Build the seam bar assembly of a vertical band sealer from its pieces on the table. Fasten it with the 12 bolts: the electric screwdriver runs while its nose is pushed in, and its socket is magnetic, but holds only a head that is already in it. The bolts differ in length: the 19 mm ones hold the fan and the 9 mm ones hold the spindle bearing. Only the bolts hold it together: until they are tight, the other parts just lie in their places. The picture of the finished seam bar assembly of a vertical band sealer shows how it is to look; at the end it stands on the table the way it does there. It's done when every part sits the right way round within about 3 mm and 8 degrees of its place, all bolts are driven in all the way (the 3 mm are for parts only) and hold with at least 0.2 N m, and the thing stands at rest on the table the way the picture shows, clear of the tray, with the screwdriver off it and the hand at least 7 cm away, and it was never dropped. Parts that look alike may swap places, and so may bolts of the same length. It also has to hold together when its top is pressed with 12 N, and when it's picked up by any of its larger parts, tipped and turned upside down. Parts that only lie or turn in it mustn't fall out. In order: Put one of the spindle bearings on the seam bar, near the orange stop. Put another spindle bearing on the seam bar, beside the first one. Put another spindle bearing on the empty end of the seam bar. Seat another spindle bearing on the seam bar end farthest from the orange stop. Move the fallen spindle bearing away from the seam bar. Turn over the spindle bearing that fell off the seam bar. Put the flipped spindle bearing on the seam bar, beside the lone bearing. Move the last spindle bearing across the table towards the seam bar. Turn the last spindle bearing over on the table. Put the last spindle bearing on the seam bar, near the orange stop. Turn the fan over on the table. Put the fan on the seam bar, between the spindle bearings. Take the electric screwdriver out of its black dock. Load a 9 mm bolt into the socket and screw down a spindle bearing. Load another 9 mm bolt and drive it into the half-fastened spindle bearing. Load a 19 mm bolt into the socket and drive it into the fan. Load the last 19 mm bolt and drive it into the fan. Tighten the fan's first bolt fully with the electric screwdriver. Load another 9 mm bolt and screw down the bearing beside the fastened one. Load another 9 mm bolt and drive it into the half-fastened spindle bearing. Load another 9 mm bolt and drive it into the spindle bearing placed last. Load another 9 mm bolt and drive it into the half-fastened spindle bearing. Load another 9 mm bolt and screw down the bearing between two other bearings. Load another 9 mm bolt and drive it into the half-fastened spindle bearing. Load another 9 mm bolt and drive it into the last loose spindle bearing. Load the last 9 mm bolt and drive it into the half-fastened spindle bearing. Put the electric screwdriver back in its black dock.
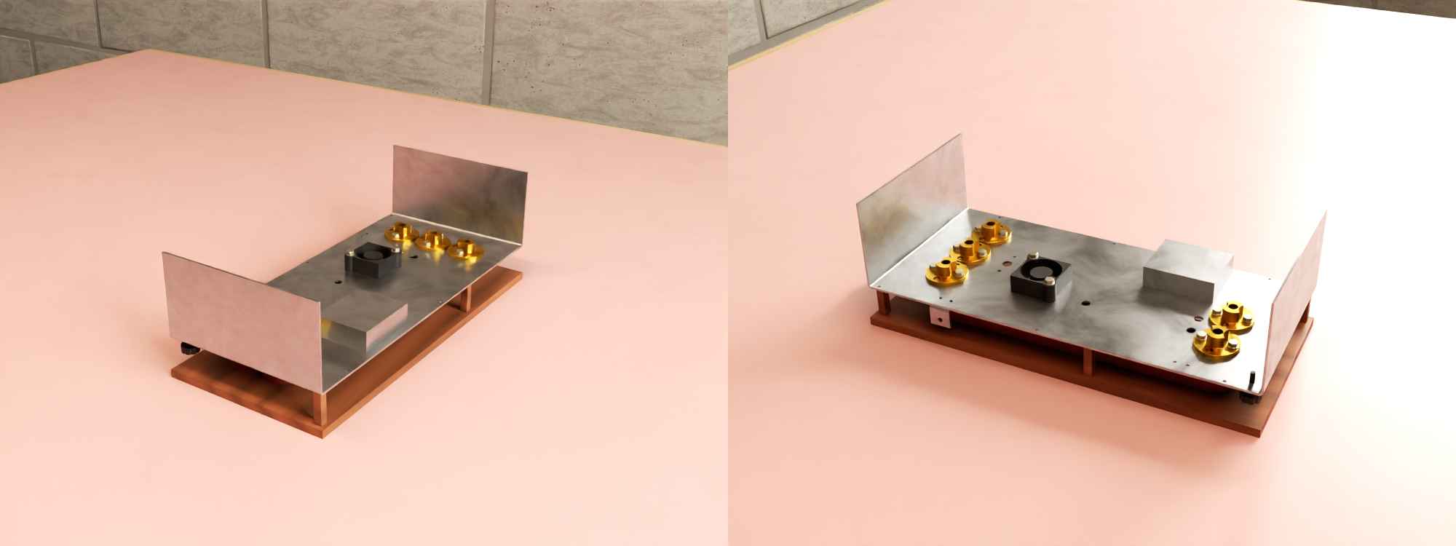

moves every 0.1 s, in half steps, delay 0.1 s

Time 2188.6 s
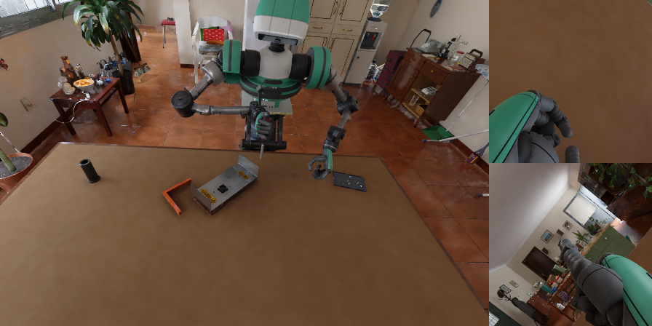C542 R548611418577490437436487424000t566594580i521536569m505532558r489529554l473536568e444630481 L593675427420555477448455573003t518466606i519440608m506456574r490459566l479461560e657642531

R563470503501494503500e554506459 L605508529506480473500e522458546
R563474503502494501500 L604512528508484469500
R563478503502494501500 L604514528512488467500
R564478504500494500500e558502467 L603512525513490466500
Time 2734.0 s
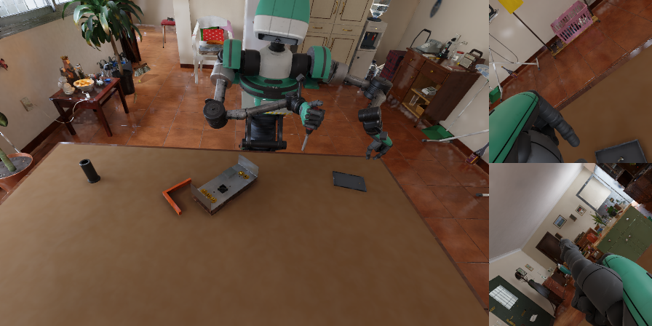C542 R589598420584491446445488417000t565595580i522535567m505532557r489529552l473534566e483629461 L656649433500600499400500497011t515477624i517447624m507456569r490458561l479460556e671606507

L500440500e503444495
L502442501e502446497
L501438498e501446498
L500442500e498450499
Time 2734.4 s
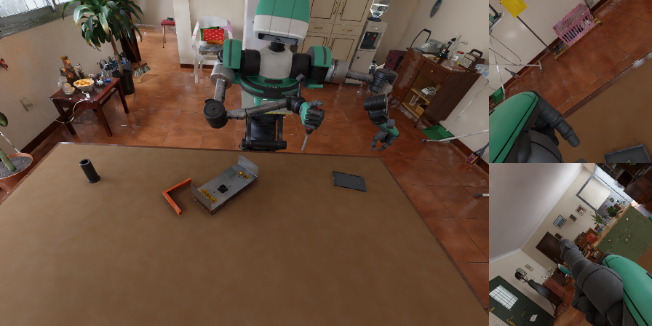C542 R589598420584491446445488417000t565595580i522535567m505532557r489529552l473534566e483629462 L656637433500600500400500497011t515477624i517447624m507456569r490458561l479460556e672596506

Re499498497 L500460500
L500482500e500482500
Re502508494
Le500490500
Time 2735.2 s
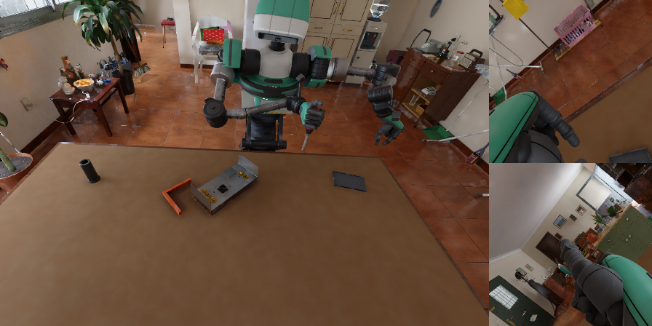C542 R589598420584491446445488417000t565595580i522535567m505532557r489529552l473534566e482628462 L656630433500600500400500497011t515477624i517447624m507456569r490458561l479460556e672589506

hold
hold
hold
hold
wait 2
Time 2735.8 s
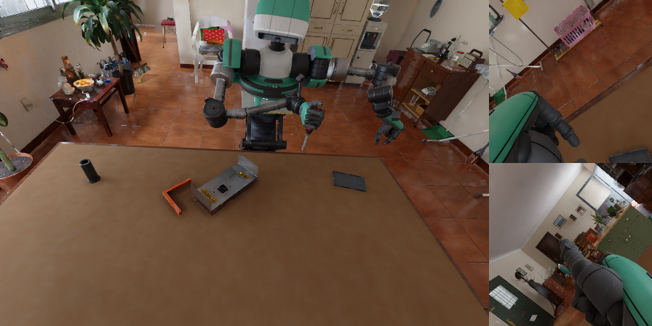C542 R589598420584491446445488417000t565595580i522535567m505532557r489529552l473534566e482628462 L656630432500600500400500497011t515477624i517447624m507456569r490458561l479460556e672589506

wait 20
L494498494502506501500
L485498483504518508500
L477498473507530512500
L477498470508534513500
L474498471507536512500
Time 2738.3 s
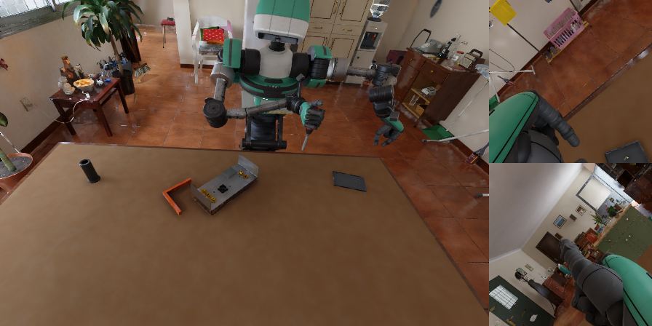C542 R589598420584491446445488417000t565595580i522535567m505532557r489529552l473534566e482628462 L654630429495600503400495508011t515477624i517447624m507456569r490458561l479460556e671588505

L474498471507536512500
L477496470505538511500
L477494470505538511500
L477492470503538509500
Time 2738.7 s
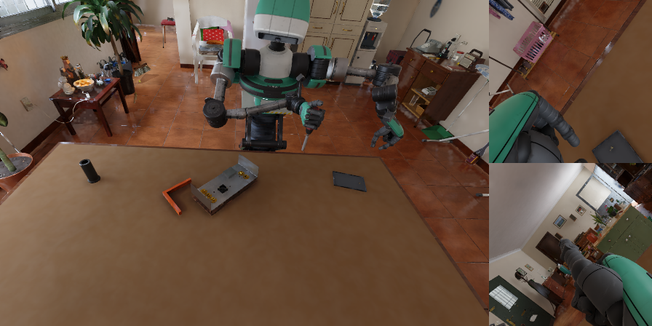C542 R589598420584491446445488417000t565595580i522535567m505532557r489529552l473534566e482628462 L648630424489599510406486532011t515477624i517447624m507456569r490458561l479460556e670588502

L477492470502536508500
L476490472500536507500e496490492
Re501502496 L474490471500538507500
L474488471499538509500e494490491
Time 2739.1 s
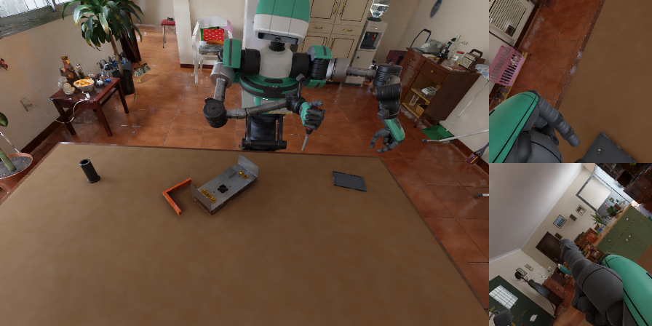C542 R589599420584491446445488417000t565595580i522535567m505532557r489529552l473534566e482628462 L644628417487598516419480555011t515477624i517447624m507456569r490458561l479460556e669587499

Re501508496 L476490472498538506500
L476478467494538506500e496484492
L476492472497538505500
L479476467492538504500
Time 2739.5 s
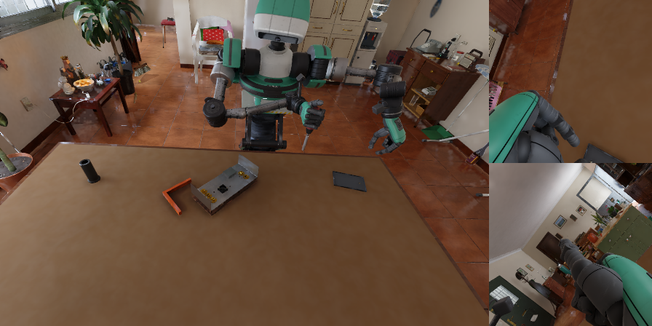C542 R589600420584491446445488417000t565595580i522535567m505532557r489529552l473534566e482628462 L639627412487597519437477575011t515477624i517447624m507456569r490458561l479460556e668587497

L477486473493538503500
L477484470492538502500
L477482470492538502500
L478480468490538501500
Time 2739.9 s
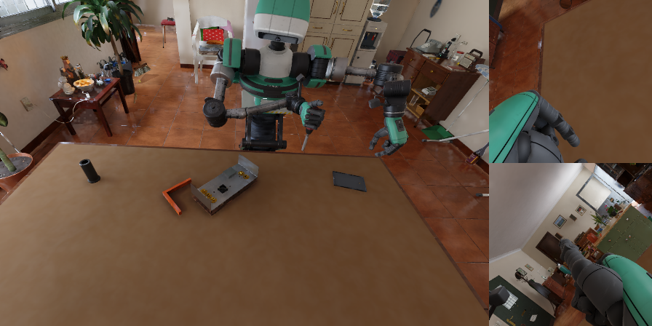C542 R589598420584491446445488417000t565595580i522535567m505532558r489529552l473534566e482627462 L634623405490598517460480589011t515477624i517447624m507456569r490458561l479460556e667585495

L476478467488536499500
L476476467487536498500
L477478470487536498500
L478476471485536497500
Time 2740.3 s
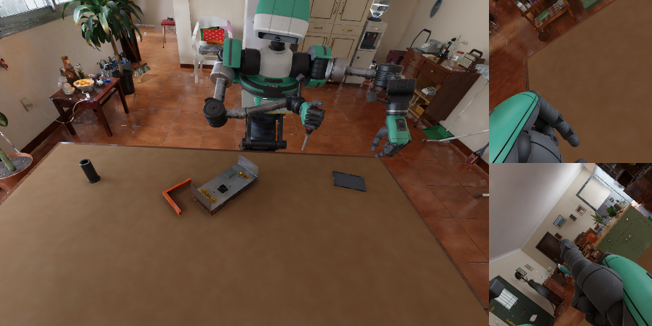C542 R589598420584491446445488417000t565595580i522535567m505532557r489529552l473534566e482627462 L630619398494599513485487598011t515477624i517447624m507456569r490458561l479460556e665584492

L479474467483534496500e492492490
Re501506496 L481476471485530497500
L484480477488524497500e494492491
L492492487492516497500
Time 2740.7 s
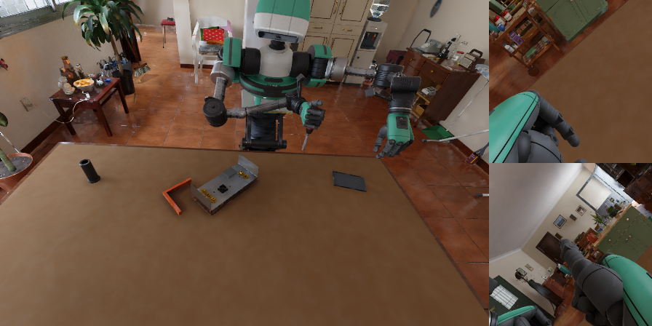C542 R589598420584490446445488417000t565595580i522535567m505532558r489529552l473534566e482627462 L626613391498600503508497600011t515477624i517447624m507456569r490458561l479460556e663584489

L496484492
hold
hold
hold
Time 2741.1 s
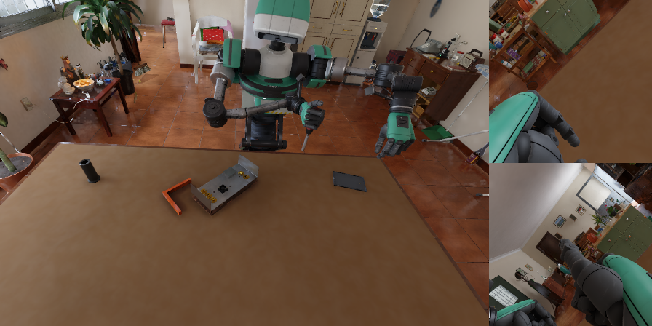C542 R589598420584491446445488417000t565595580i522535567m505532558r489529552l473534566e482628462 L625612389500600500516500599011t515477624i517447624m507456569r490458561l479460556e663583489

hold
hold
hold
hold
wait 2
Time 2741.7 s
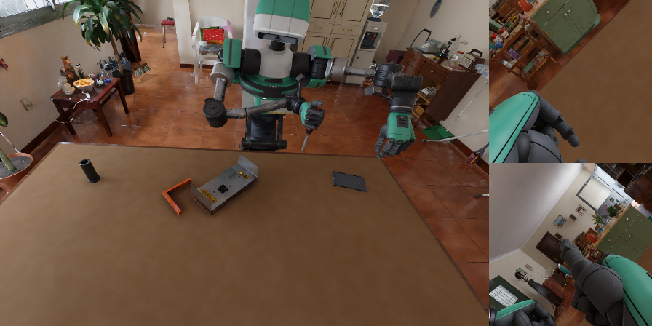C542 R589598420584491446445488417000t565595580i522535567m505532557r489529552l473534566e482628462 L625612389500600500515500599011t515477624i517447624m507456569r490458561l479460556e663583489

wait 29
L502504504500496500500t500495499i501505498r500501500
L510518514500482500500t501483496i503515493
L518532524500466500500t503472491i505525486m500500498r500500498l500499498
L522540529500458500500t503474490i504522486m500500497r500499497
L522540529500458500500i503518488m500500497l501499498
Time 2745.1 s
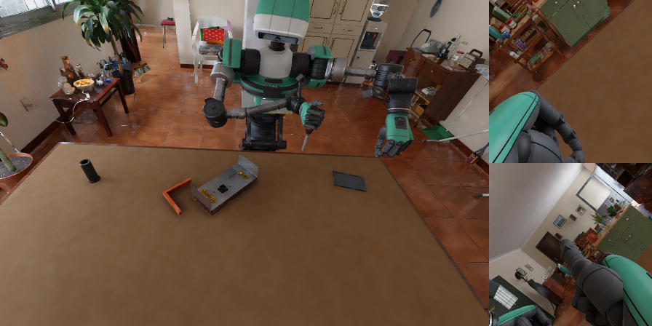C542 R589598420584491446445488417000t565595580i522535567m505532558r489529552l473534566e482628462 L626616391500600500504500600000t515467622i519458620m507456568r490459561l478460555e664584491

L522540532500460500500m500500497r500499497l501499498
L522540532500460500500t504479491i503516489l500499498
L522540532500458500500t504481492i503515490m500499498r500499498
L522540532500458500500t504483493i503514491
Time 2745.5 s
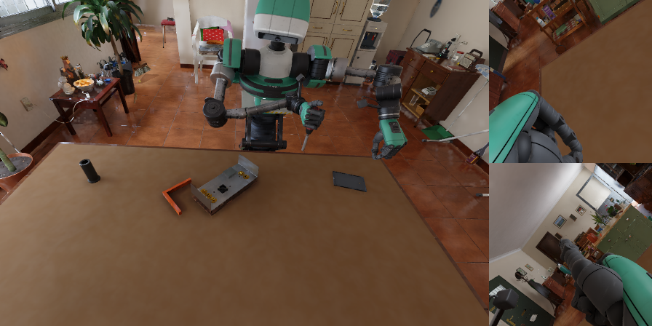C542 R589598420584491446445488417000t565595580i522535567m505532558r489529552l473534566e482628462 L631624398499600499475500597000t514466622i519459620m507456564r490458557l479459552e667587496

L522540532500458500500t504485495i502512493m500499499r500499499l500500499
L521542530502460501500t504486495i502510494
L518542531503460499500t503487496i502510494
L518542531501458498500t503488496i502509495
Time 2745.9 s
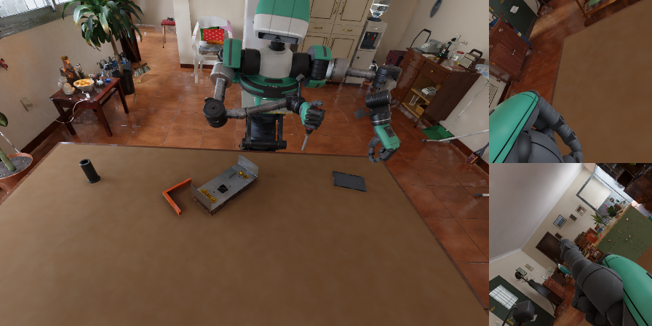C542 R589598420584491446445488417000t565595580i522535567m505532558r489529552l473534566e482628462 L635632404499600499448500586000t514466622i519458620m507455563r490457556l478458551e669589498

L521542530501458498500t503489496
L521544530500458500500i502508495e501502498
L521546530500460500500i502509495
L520544528500460500500t503487496i502510494
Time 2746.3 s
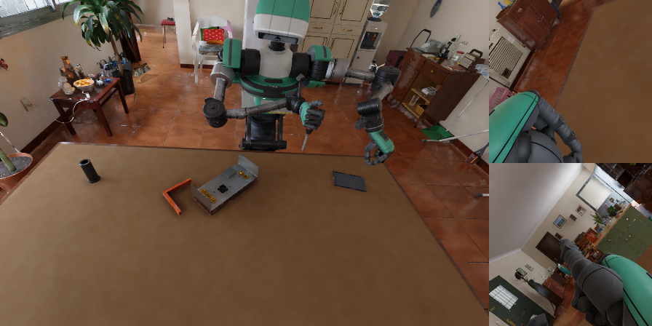C542 R589598420584491446445488417000t565595580i522535567m505532558r489529552l473534566e482628461 L639641410499600499426500567000t514467622i519458620m507455563r490457556l478458551e669590499

L521542526500458500500t503486495i502511493
L520546528501458498500
L520548528503458499500
L518546527502460501500t503486495
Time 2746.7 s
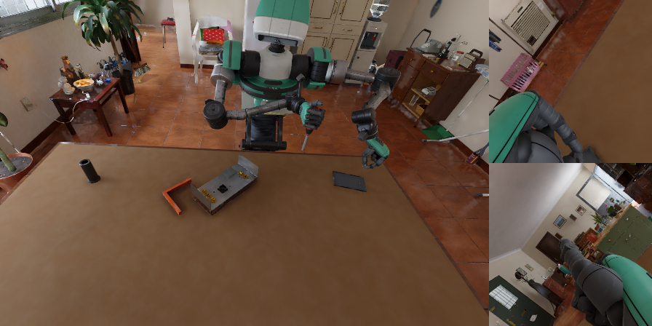C542 R589598420584491446445488417000t565595580i522535567m505532558r489529552l473534566e483629461 L644651416500600499410500543000t514467622i519459620m507455563r490457556l478459551e669592497

L518546527500460500500
L518546527500458500500
L518546527500458500500
L518546527500458500500
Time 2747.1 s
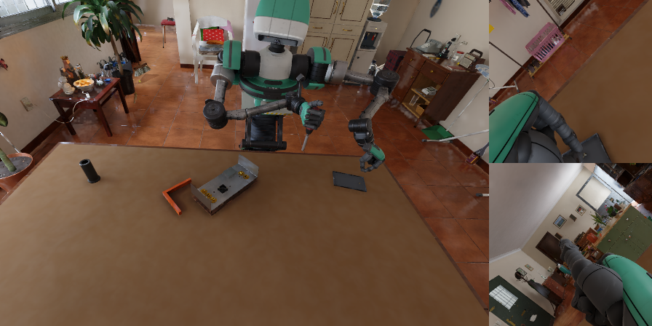C542 R589598420584491446445488417000t565595580i522535567m505532558r489529552l473534566e483629461 L647660421500600499401500516000t514467622i519459620m507455563r490457556l478459551e668595496

L517546525501460498500
L517546525501460498500e490508486
L516544527502460501500
L517542528500458500500
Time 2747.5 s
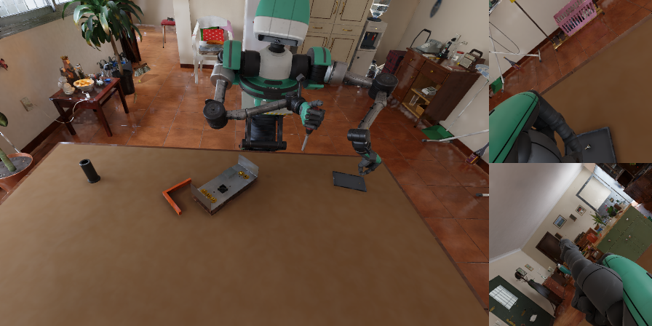C542 R589599420584491446445488417000t565595580i522535567m505532558r489529552l473534566e483629461 L651670426500600500401500487000t514467622i519459620m507455563r490457556l478459551e666598493

L517546528500458500500
L517540521500464500500
L511524512500478500500
hold
